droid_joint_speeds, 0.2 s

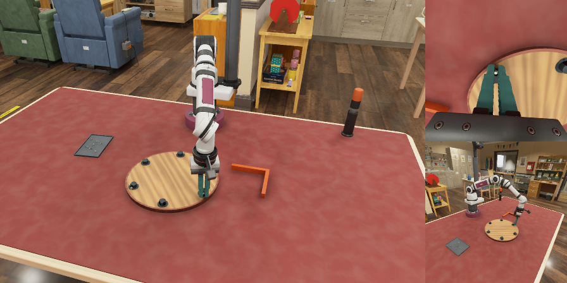R joints -17 60 67 -20 69 156, 476 140 32, -8 -5 -100, 39 -92 1, 6. Camera 1225 368 724, -81 -22 -54, -27 96 1

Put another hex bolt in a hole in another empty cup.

[0.00, 0.01, 0.01, 0.01, -0.02, 0.01, 1.00]
